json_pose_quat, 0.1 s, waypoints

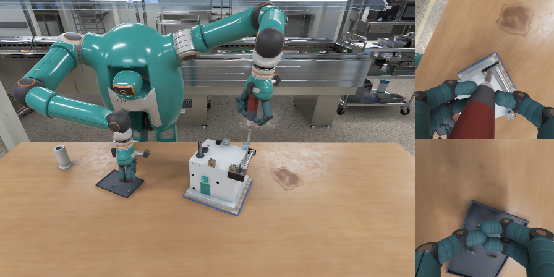R 425 43 30, 0 0 -100, 100 0 0, 0, tips 0 -6 129, 12 3 130, -12 4 130. L 412 460 268, -13 -6 -99, 83 54 -14, 21, tips 0 20 129, 12 -17 130, -12 -20 130. Base. Camera 1057 323 607, -84 0 -54, 0 100 0
{"right": {"position": [0.425, 0.043, 0.030], "rotation": [0.002, 0.706, 0.708, 0.000], "gripper": 0.000, "thumb": [0.000, -0.006, 0.129], "index": [0.012, 0.003, 0.130], "middle": [-0.012, 0.004, 0.130]}, "left": {"position": [0.412, 0.460, 0.268], "rotation": [0.041, -0.476, -0.877, 0.059], "gripper": 0.021, "thumb": [0.000, 0.020, 0.129], "index": [0.012, -0.017, 0.130], "middle": [-0.012, -0.020, 0.130]}, "base": [0.000, 0.000, 0.000]}

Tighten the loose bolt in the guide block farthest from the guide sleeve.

{"right": {"thumb": [0.000, -0.005, 0.128], "index": [0.012, 0.002, 0.129]}, "left": {"position": [0.412, 0.460, 0.265], "gripper": 0.006, "thumb": [0.000, 0.009, 0.123], "index": [0.012, -0.006, 0.124], "middle": [-0.012, -0.009, 0.124]}}
